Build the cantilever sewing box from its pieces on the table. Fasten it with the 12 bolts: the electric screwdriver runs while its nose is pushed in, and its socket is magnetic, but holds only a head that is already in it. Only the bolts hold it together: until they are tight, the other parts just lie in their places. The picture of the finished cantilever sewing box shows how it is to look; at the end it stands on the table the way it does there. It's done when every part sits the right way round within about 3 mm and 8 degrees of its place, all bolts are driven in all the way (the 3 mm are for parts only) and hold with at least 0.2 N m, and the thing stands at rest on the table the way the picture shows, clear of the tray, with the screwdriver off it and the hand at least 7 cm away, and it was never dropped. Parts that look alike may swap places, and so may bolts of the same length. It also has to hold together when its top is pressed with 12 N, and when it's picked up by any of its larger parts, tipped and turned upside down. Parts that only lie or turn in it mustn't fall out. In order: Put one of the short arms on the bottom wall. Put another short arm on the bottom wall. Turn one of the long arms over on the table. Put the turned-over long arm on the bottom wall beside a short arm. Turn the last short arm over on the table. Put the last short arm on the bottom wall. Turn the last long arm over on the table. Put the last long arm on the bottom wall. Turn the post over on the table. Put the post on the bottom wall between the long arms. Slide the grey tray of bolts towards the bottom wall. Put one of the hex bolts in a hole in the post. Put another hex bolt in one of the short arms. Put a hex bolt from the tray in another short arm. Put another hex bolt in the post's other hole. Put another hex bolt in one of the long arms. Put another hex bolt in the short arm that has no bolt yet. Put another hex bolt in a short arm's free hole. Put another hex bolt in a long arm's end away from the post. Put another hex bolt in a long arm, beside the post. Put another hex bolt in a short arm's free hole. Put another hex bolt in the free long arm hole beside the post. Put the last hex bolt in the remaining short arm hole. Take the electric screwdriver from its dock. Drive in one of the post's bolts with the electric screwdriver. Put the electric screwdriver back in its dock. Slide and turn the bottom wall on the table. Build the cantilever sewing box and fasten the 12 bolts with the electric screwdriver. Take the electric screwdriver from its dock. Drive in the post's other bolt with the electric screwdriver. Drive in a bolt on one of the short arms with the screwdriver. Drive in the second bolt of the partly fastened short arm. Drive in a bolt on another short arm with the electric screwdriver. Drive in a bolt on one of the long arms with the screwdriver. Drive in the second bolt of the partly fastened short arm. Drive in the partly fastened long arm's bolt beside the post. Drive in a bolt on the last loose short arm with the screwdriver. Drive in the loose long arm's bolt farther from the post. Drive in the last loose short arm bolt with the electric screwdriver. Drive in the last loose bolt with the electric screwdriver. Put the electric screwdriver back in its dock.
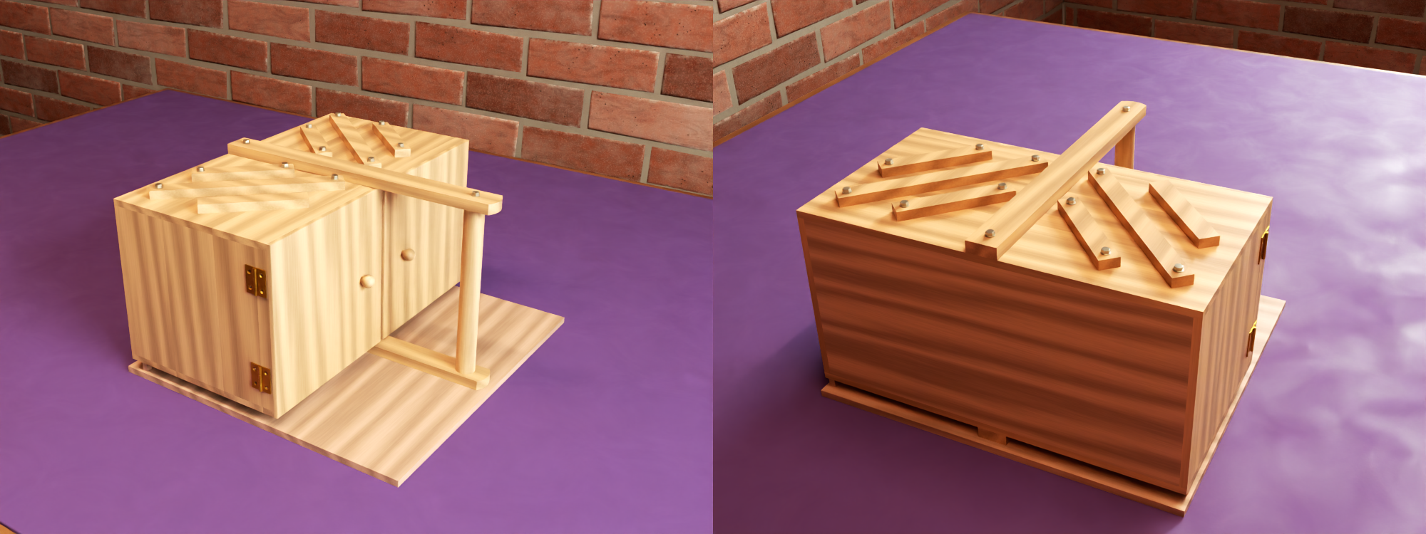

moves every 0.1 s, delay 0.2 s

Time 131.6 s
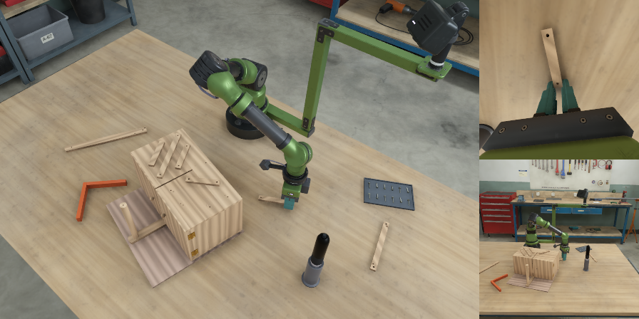C549 R534746418500600500525500597015e477646450

hold
R499500500500500500514
R499500500500500500512
R500500500
hold
hold
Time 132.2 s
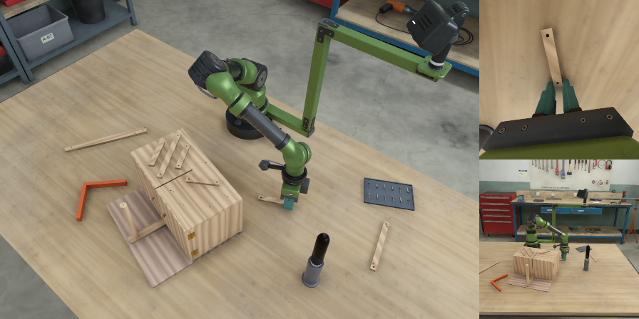C549 R534746418500600500525500597025e476647450

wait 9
R500498500
R499496500
R497493501
R494490502
R488487503
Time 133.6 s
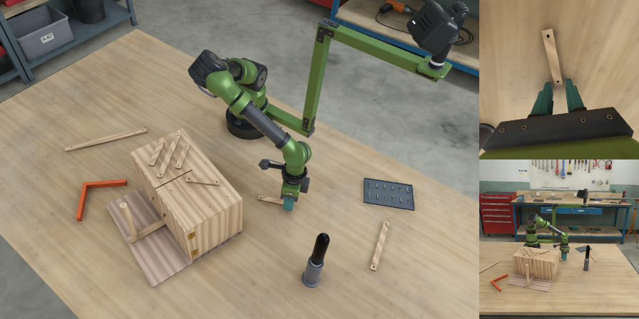C549 R533744418500600500525500597027e476646450

R483487504500500500517
R480491506
R480494506e486495514
R485497504
R490499502
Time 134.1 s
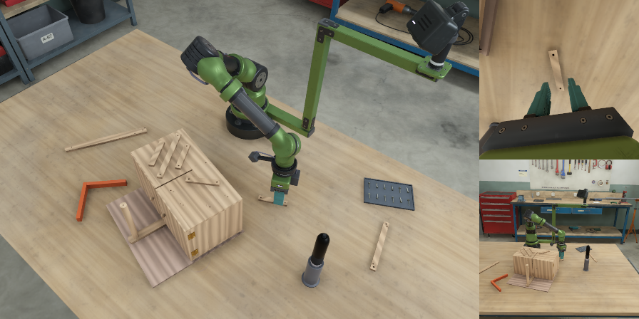C549 R524738420500600500525500597044e470641459

R495500502
hold
hold
hold
hold
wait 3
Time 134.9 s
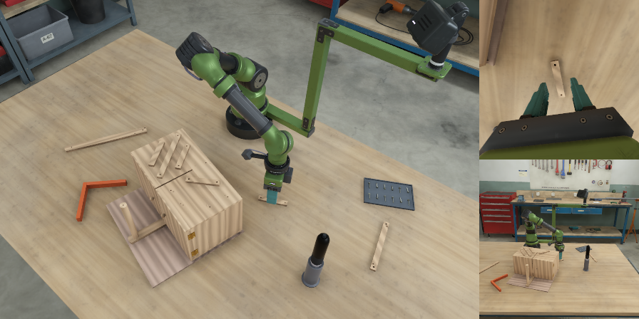C549 R522738421500600500525500597044e468640461

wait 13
R500503499
R501507499500500500482
R501511500
R500514500
R499513500
R499511500
R500508500
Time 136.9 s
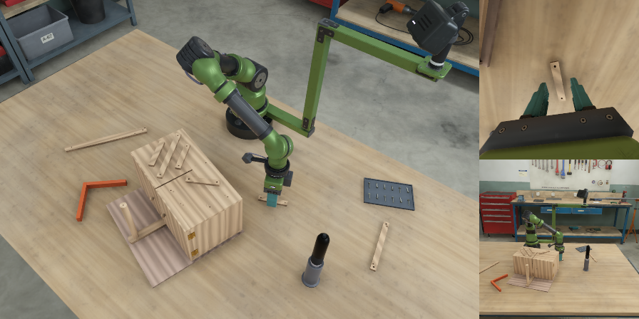C549 R522743421500600500525500597043e469643458

R500505500
hold
R500501500500500500474
hold
hold
hold
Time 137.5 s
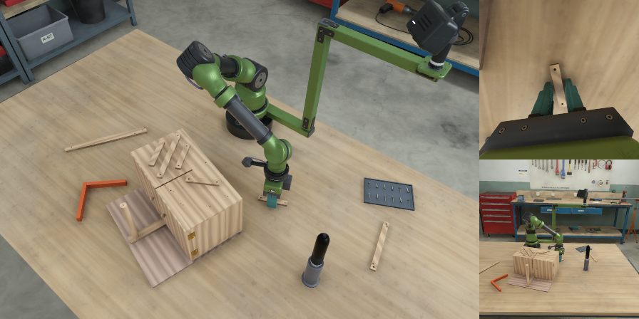C549 R522746421500600500525500597026e469644457

hold
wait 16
R500499500
R499496499
R499488499
R500479500
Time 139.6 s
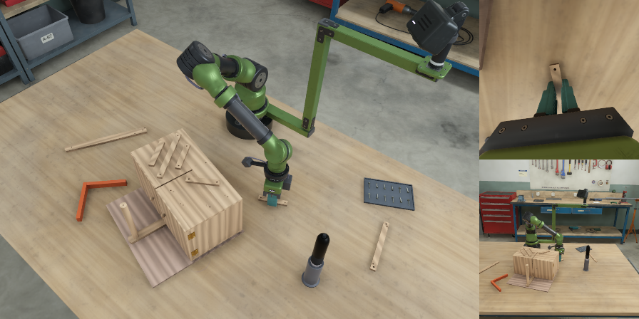C549 R522746421500600500525500597014e469644457

R499469499e497487516
R497461498
R495455497
R493452495500499500500
R489452494e499486523
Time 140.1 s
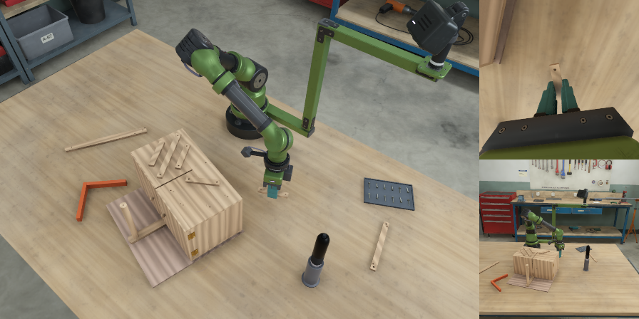C549 R521730420500600500525500597014e468636467

R485453492501499500500
R481456490501498500500
R478459488
R474464484500499501500
R470470481500498501500e498500503
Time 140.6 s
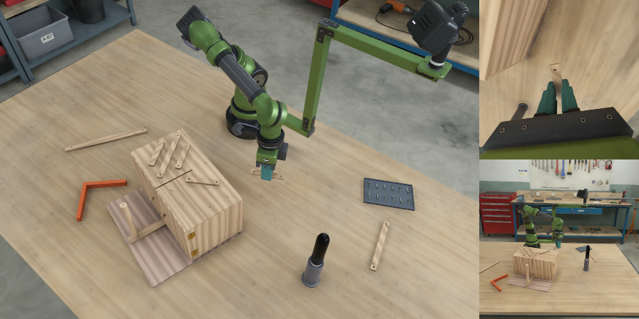C549 R513705416501600500522500598014e469629478

R465476479500498500500
R462482477500498500500
R460488475
R458494473500498501500
R458501473500498501500
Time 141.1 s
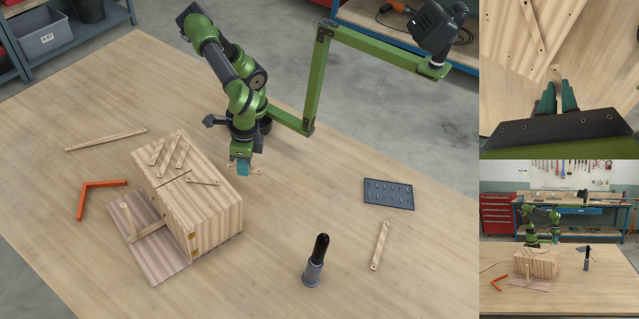C549 R497692406501600500519499598014e467630478

R461508474499498500500e490518482
R466514477499497500500
R471518482
R478518487500498501500
R485516492
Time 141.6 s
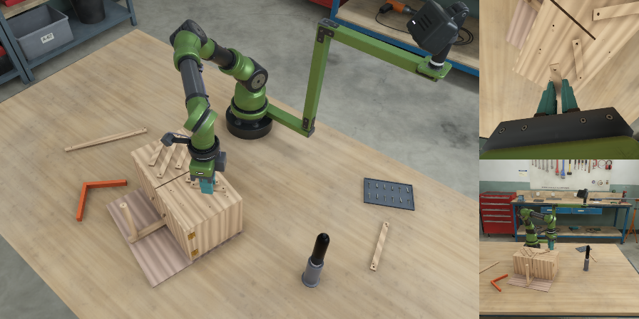C549 R475694391501600501515499599014e463639467

R492511497
R498506499
R500503500
hold
hold
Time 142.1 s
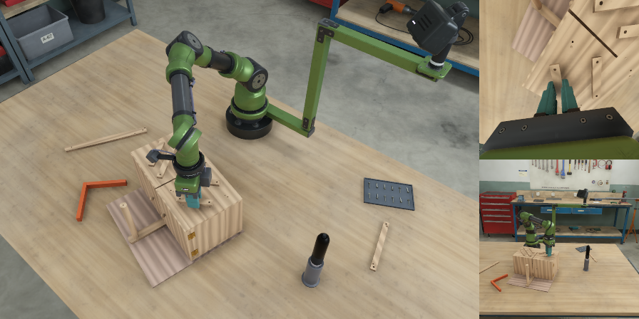C549 R469700388500600500514500599014e461642465

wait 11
R500501500
R500503500
R500505500
R499505499
R499504499
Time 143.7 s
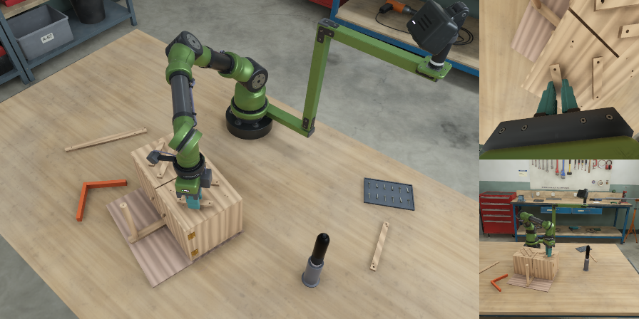C549 R469701388500600501514499599014e461642465

R500503500
R500503500
R500502500
R500502500
R500503500
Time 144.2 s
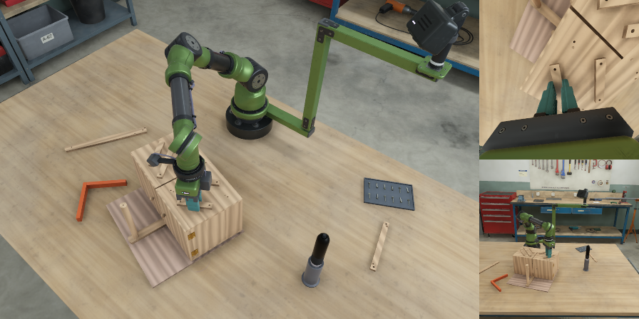C549 R469703388500600501514499599014e460643465

R500502500
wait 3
R500502500500500500515
R500501500500500500507
R500501501
hold
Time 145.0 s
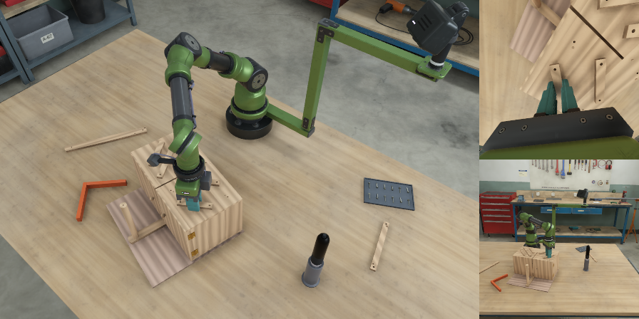C549 R469703388500600500514500599021e460643465

hold
hold
hold
hold
hold
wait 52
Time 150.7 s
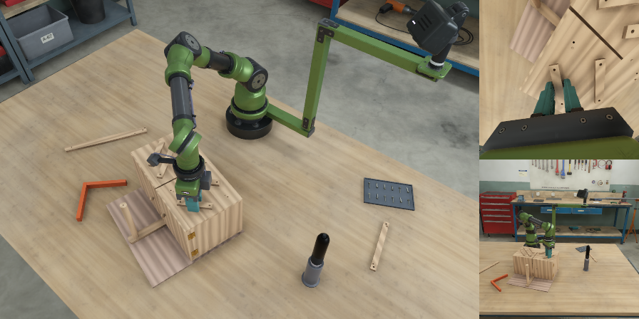C549 R469703388500600500514500599021e460643465

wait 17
R500499500
R500497500
R501492500
R503487500500502500500e502498501
R509483501500507499500
R515481502499512498500
R525482502499517497500
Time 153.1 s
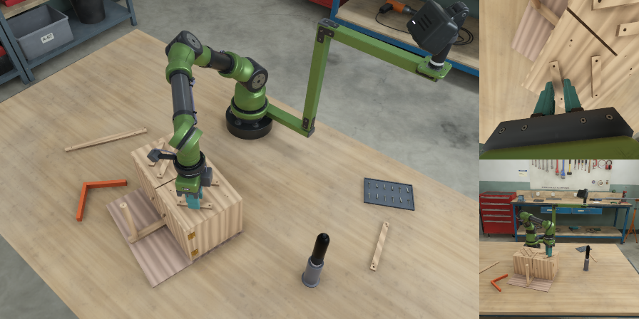C549 R471698389501600500518500598021e461642466

R534487503499521497500
R542494503499522497500
R547501502498521497500
R550506502498520497500e507497497
R551509503498519497500
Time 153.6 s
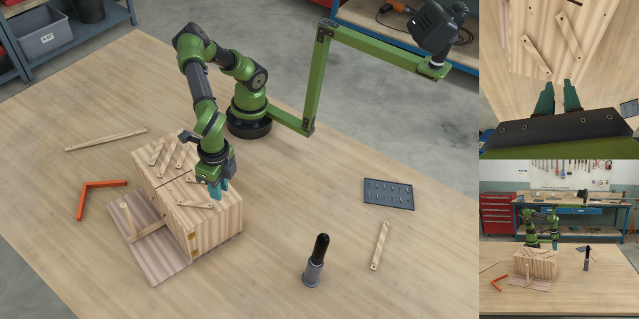C549 R487693390505600497549500587021e466637467

R551511503498518497500
R551512503498517497500
R550513503498516498500
R549514504499515498523e515501487
R547515503498514498500
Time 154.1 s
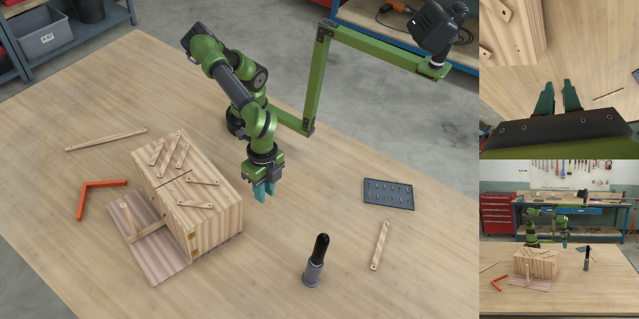C549 R518699392507599491577500564021e473635463

R546516503498514498500
R547516503498514498500
R547516502498515499500
R547517502498515499500e527507482
R547518501497514499500
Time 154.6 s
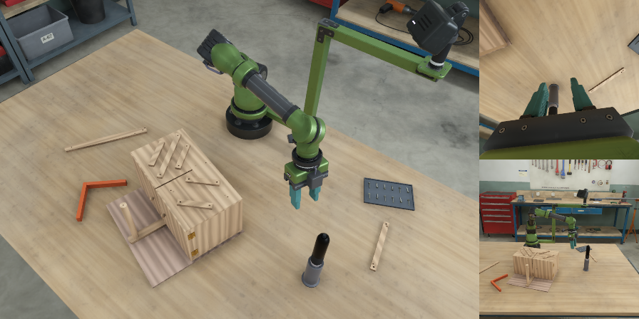C549 R543708393506599486591500541044e485637455

R546518502497514499500
R545519503497515499500
R544519503497515499500
R543519502497515499500e536515487
R543520502497517499500
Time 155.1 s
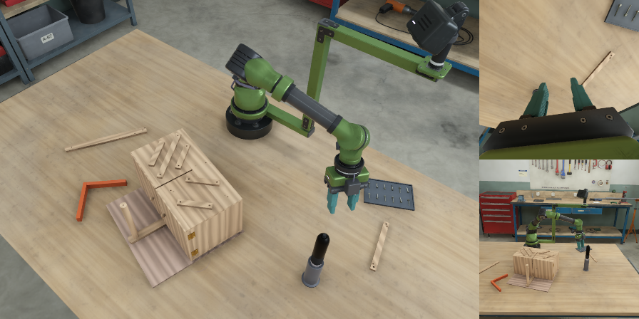C549 R568718395502598479599501514044e504642447

R543522502497518499500
R542523502497519500500
R541523503496521500500
R536521503496521500500e541528498
R529518502497519501500e532531497
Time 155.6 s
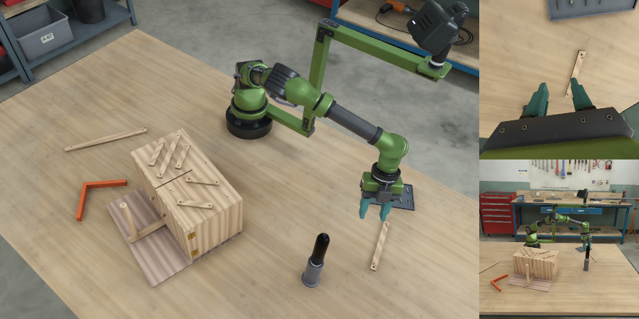C549 R589729396495597475599500484044e522650443

R519514501498515501500
R511510501498510500500e514516499
R505506500498505500500
hold
R500500500500500500500
